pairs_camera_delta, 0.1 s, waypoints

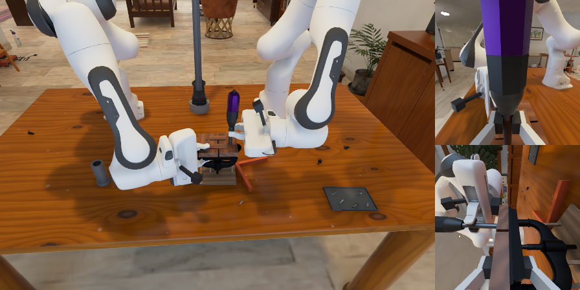R -38 26 820, 91 -25 33, -1 78 62, 34. L 46 -44 791, -100 -5 -2, 2 -64 76, 10. Camera 669, 1 -78 -63

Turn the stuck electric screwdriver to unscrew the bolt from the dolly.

R: position x=+0 y=+0 z=+1 rotation rx=+0.5 ry=-0.1 rz=+0.1 grip=-34 | L: position x=+2 y=-2 z=+2 rotation rx=-0.6 ry=-7.4 rz=-6.0 grip=-10
